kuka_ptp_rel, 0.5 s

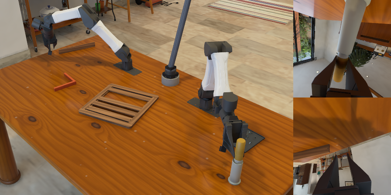R joints -56 44 62 51 125 51, 292 -772 63, -29 -59 -75, 91 -42 -3, 28. L joints -50 14 131 -51 91 0, 387 695 132, 63 77 -8, -78 63 -1, 31. Camera 1321 1198 1026, -58 -61 -54, -72 69 -2

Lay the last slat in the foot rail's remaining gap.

R: PTP_REL {A1 -10.09, A2 0.08, A3 3.58, A4 -5.98, A5 3.76, A6 10.61}
L: GRIP(21.4)
